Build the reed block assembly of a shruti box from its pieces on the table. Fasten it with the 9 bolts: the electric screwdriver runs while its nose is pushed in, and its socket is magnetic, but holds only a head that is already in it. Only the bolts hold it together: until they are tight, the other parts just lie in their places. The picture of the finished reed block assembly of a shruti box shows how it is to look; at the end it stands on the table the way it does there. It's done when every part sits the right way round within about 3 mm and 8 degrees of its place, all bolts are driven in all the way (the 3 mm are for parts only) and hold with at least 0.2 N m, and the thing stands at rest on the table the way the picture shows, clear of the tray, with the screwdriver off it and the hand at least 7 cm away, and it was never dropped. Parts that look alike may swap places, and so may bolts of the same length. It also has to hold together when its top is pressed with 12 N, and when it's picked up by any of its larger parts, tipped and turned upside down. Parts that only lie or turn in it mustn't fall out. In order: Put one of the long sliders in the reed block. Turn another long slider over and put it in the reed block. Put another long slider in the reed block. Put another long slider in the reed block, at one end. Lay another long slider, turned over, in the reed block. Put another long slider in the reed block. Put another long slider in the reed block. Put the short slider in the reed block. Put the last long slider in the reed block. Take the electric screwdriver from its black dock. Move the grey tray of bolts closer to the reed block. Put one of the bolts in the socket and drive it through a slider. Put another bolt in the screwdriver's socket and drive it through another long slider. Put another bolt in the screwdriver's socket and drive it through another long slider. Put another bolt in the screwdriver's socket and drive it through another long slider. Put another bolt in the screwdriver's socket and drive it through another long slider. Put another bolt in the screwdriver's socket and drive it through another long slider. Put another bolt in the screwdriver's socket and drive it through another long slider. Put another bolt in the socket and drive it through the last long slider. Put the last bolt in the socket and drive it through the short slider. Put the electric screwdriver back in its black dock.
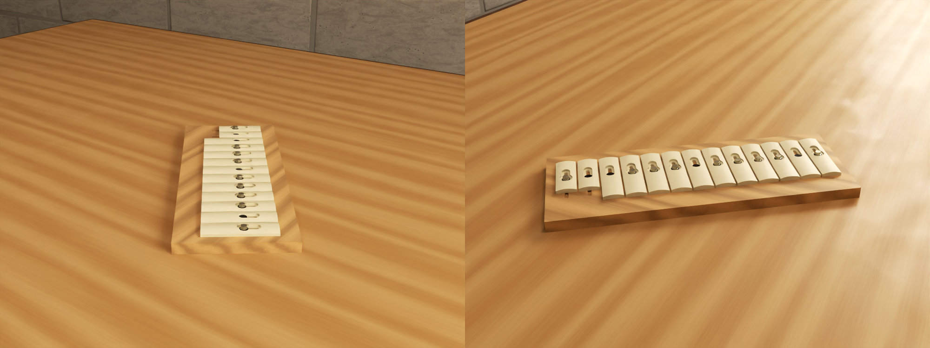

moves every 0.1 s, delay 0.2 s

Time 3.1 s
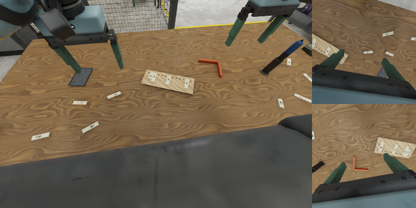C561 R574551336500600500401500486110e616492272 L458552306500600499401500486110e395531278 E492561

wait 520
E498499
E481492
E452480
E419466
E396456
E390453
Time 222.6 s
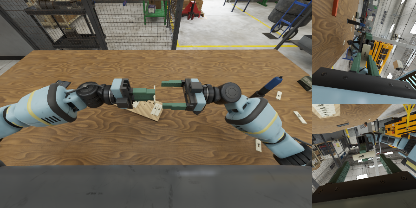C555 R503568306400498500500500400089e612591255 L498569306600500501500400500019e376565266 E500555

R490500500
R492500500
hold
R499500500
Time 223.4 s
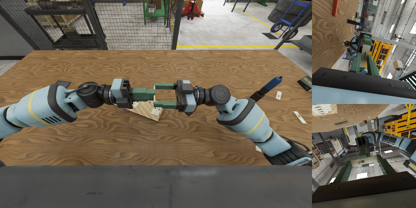C555 R497569306400496499501500400072e607594258 L498569306600500501500400500019e376565266 E500555

R500500500500500500496
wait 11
L500500500500500500517
hold
hold
hold
hold
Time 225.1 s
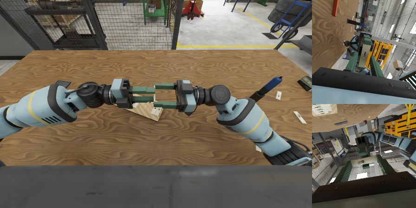C555 R497569306400496500501500400072e607594258 L498569306600500501500400500036e376565266 E500555

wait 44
R503500500 L497500500
R514501501 L485500500
R521503504500501498500 L472499499500500500504
R511507510499503487500 L464499497500500502500
R494512516499505477500 L460500495500500506500e476478475
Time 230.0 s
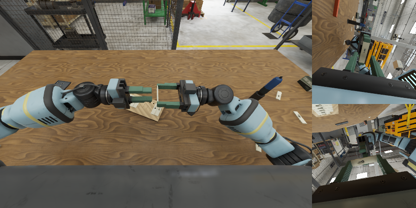C555 R501570307400496500500500400072e609594256 L493569306600500501500400500036e374565264 E500555

R481514520499506471500 L454502494500499510500
R474516521498507469500 L450502492500499512505
R474519520497508469500 L449504489499499513500
R478523520496509469500 L449505488499499514503
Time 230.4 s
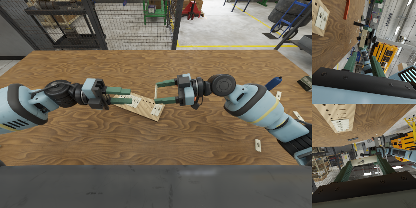C555 R497575314405531507493499400072e612580266 L474570303599511503511401500045e364557253 E500555

R481527519495509469500 L450505488500500514500
R483530517494508469500 L451506490500500514504
R483531515493508469500e447473530 L449507491499499514500
R484532513493508470500 L447507491499499514503
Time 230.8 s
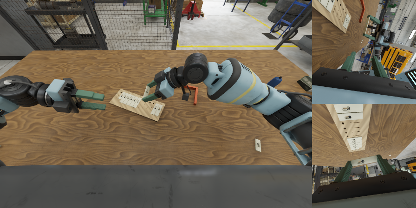C555 R487586323431571514480499402072e598565285 L452572298595532504532405501052e355546236 E500555

R486533511492507470500 L447507491500500514500
R488533510491507471500 L447508491500500514504
R490530508491507474500 L450508491499499513500
R491527507492506478500 L454506491499499512504
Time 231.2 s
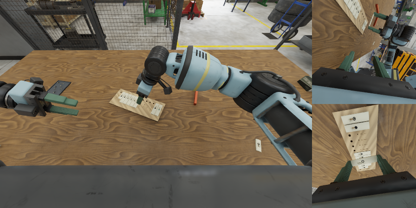C555 R481600328472595509468499405072e572555296 L429574294586551505551414502059e352540222 E500555

R494524504495504486500 L454508491499500512500
R497522502498501495500 L450511490499499513503e501498483
R499517501e495505498 L447514490499499514500
L448515490499499514504e501498488
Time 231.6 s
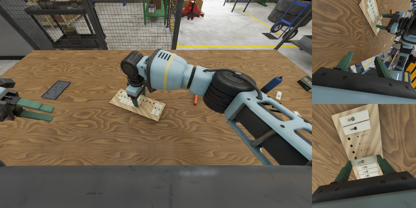C555 R478612331500600500461500408072e546554295 L404578289573568506568427504066e352535210 E500555

L448514491499499514500
L448514490499499514504
L449513491499499514500
L450515491499499514503
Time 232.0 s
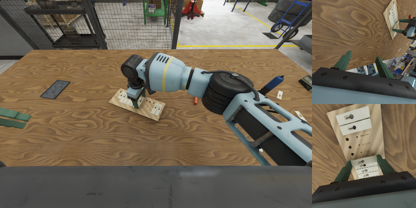C555 R477613331499600500461500408072e546554295 L381584285557582506582443506074e353533204 E500555

R500501500 L450516491499500514500e500501497
L448517491499499514504
L448518490498499514500
L448518489498499514504
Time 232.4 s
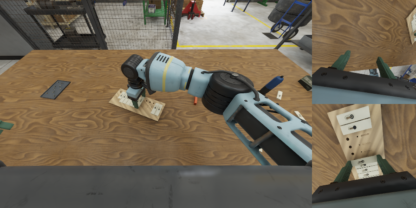C555 R477614331499600500461500408072e546554295 L361590281541591505591458508081e353533203 E500555

L449517491499499514500
L448518491499499514503
L449518492499499514500
L452517493499499514500
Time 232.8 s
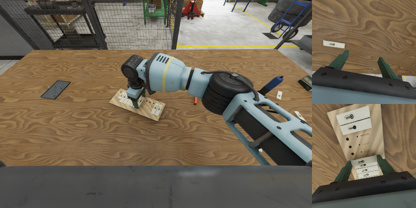C555 R477614331499600500461500408072e546554295 L338598277521598503597478510088e353532203 E500555

L466519495499499510500
L484521498499500505500
L495516500
L499507501
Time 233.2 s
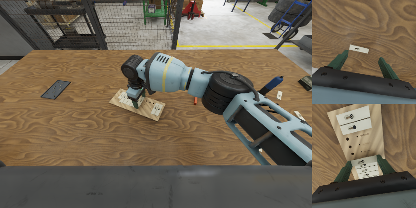C555 R477614331499600500461500408072e546554295 L320607273506600501599494512088e353533206 E500555

hold
hold
hold
hold
hold
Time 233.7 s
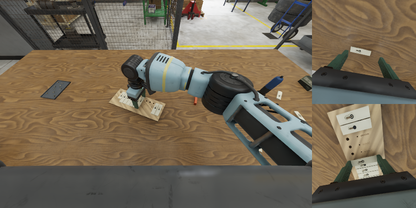C555 R477614331499600500461500408072e546554295 L320609274505600501599495512088e353534207 E500555

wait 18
R500501500
R501505498501501499500
R501508497
R500506499
R500504500
hold
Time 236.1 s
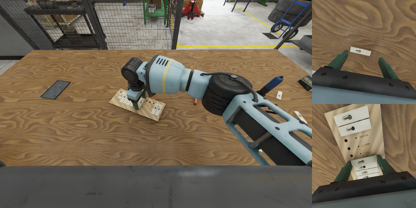C555 R478616330500600501460501408072e546555295 L320609274505600501599495512088e353534207 E500555

R500502500
hold
R498502501
hold
hold
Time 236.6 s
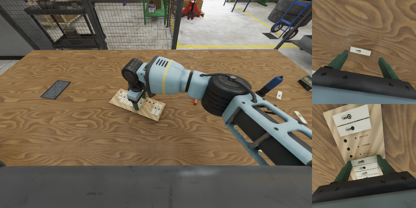C555 R478617330500600501460501408072e545556294 L320609274505600501599495512088e353534207 E500555

R499501500501500500500
hold
R500501500
R501501500
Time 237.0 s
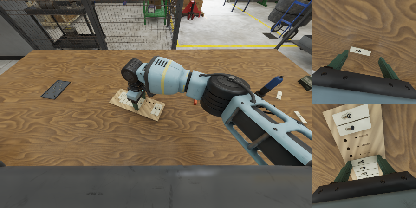C555 R477617330500600501461501408072e545556294 L320609274504600501599495512088e352534207 E500555

R501501501
R501501502
hold
R500501502
